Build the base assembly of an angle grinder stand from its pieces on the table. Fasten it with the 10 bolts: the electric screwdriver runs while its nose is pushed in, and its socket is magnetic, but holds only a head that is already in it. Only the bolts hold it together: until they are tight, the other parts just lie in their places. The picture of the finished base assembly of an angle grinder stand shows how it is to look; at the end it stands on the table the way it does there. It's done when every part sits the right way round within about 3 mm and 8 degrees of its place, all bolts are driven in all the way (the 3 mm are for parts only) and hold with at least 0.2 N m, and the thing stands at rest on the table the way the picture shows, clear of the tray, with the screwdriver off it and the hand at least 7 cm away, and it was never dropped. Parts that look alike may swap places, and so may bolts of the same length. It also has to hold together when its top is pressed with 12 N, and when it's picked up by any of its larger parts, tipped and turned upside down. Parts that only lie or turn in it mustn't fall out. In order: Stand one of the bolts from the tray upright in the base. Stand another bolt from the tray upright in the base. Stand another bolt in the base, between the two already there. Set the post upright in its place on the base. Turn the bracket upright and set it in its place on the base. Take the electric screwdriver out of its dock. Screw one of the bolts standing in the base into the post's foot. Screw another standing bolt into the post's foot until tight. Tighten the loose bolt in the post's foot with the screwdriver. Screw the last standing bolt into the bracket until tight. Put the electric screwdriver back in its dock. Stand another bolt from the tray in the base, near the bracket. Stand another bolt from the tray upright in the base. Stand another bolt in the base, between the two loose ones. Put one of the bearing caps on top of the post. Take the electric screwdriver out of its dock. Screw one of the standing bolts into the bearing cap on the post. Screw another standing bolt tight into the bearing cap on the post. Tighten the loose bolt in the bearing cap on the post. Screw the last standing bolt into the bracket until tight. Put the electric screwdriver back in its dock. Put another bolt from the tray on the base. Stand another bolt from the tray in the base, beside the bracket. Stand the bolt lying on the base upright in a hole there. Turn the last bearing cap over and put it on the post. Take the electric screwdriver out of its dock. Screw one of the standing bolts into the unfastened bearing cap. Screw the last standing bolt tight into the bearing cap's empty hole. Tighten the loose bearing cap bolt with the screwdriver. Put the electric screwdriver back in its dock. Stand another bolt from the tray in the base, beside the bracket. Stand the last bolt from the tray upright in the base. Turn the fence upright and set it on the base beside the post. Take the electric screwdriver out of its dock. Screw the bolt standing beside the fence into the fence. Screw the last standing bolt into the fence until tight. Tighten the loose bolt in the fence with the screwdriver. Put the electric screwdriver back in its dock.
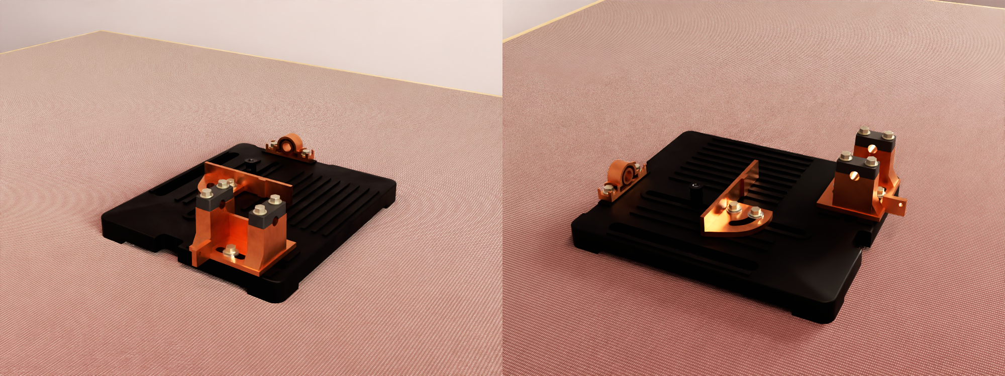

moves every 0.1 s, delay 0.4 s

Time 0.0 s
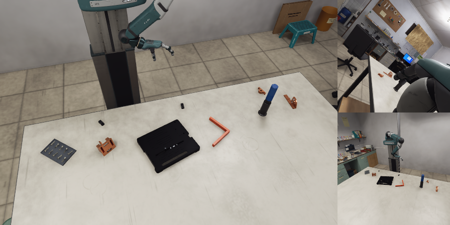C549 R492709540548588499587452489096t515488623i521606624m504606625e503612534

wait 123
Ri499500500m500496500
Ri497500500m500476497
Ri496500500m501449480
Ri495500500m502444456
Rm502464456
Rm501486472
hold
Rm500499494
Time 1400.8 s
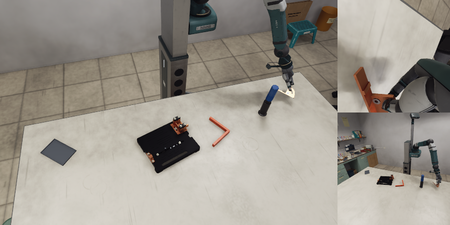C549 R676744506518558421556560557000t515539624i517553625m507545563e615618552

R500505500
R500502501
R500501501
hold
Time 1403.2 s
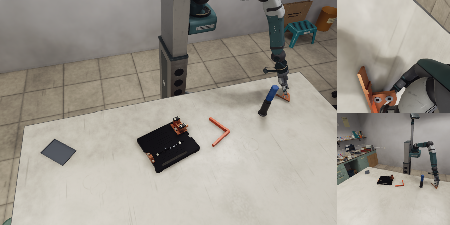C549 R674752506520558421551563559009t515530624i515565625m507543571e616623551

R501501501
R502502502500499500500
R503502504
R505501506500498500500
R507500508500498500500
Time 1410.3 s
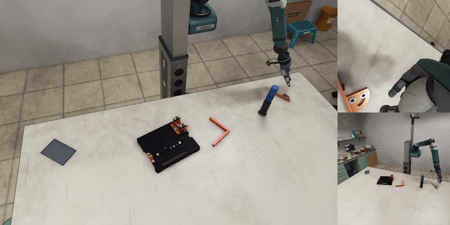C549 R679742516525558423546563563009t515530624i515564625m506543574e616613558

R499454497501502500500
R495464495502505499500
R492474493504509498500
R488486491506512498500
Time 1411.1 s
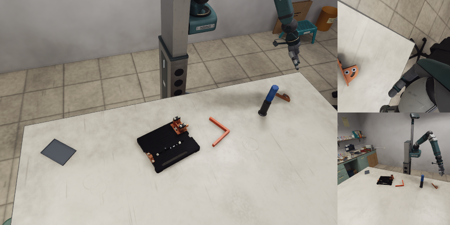C549 R677709515520561423553559561009t515530624i515564625m506543574e603590563

R485500490507516496500
R485500490507516496500
R484500490507516496500
R484500490507516496500
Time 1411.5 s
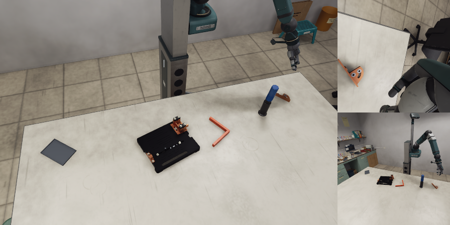C549 R670709511506568427568551553009t515530624i515564625m506543574e601589560

R484499491507516496500
R484498492507516496500
R484498491507516496500
R484499492507516496500
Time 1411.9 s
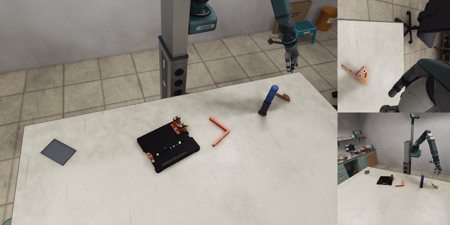C549 R663709507494574434581542540009t515530624i515564625m506543574e598587558

R484500492506517496500
R484500492506517496500
R484499491506517496500
R483499491506517496500
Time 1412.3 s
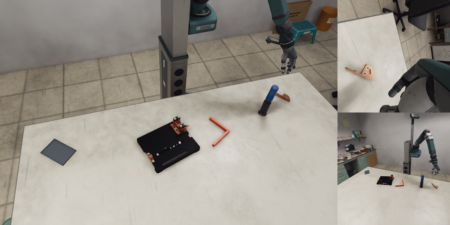C549 R657709504484581444591534523009t515530624i515564625m506543574e595586556

R482499491506516496500
R483500491506516496500
R484500492506517495500
R483500492506517495500
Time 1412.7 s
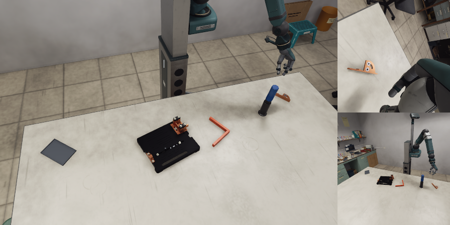C549 R650709501477587456596527504009t515530624i515564625m506543574e592585554

R483499493505517495500
R483499492505517495500
R483499491504517494500
R483500490504517494500
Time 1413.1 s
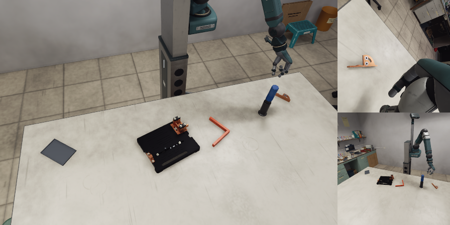C549 R643709499474592470596521482009t515530624i515564625m506543574e589583552

R483500490503517493500
R483500489503516493500t500504499i500495499m500500499
R482500490503516493500t500509498i501491498m500500497
R483500490503516493500t501512497i502488496
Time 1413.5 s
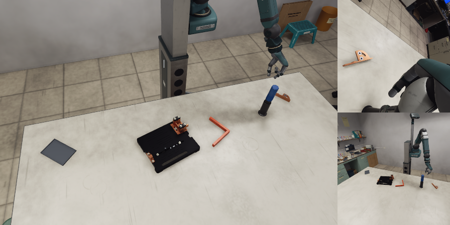C549 R635709495477596484590515458009t515530624i515564625m506543574e585582551

R483500490502516492500t500497501i500502501m500500501
R483500490502517492500i499508502
R483500491502517492500
R483500491502516492500
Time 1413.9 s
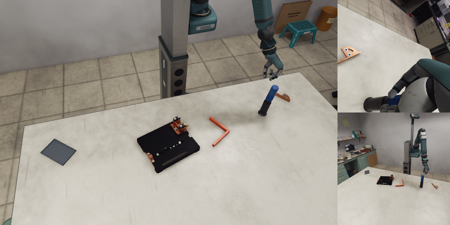C549 R630709492483598492580509441001t515535623i516558624m506544572e581581549

R483499491502516492500i500501500
R482499491502516492500
R482500491502516491500
R482501492502516491500
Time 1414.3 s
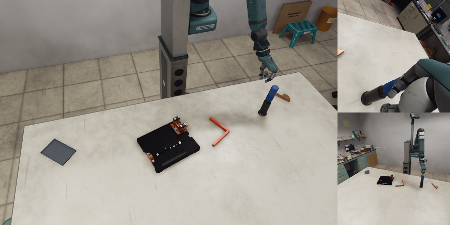C549 R624709489494600498565503424008t515531624i515563625m506544574e578581547

R482501492502516491500t500501500i500499500
R482500493502515491500t500506499i500495499m500500499
R481499493502515491500t501510497i501491497m500500497
R481499493501515491500t500499500i500501500m500500501
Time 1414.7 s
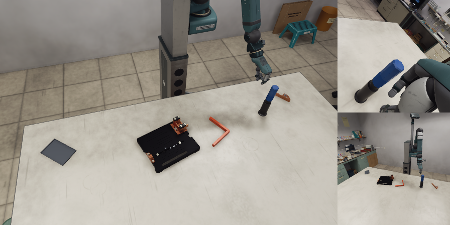C549 R616709485508600502543498410009t515530624i516563625m506544574e574580545

R481500493501515491500
R482501494501515491500t499494502m500500502
R481501495502515490500
R480500495501515490500
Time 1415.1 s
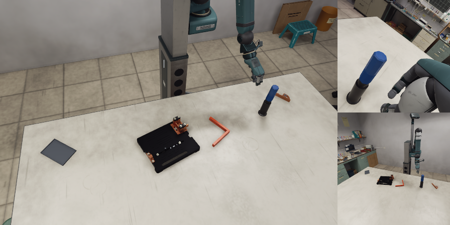C549 R610709483519598501524496403000t516536623i516557623m506544572e571580544

R480500495501515490500t500502500
R480502495501515490500t500501500
R482504495501514491500
R485510496501511492500
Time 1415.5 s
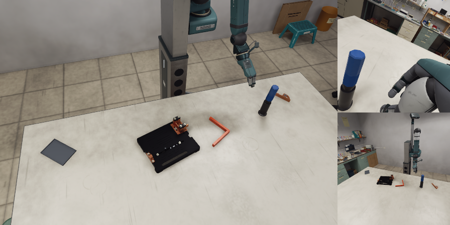C549 R603709480534594497500497400008t515530624i516563625m506544574e568580542

R489519497500509494500
R493532498500506496500
R496541499500503498500
R498543500
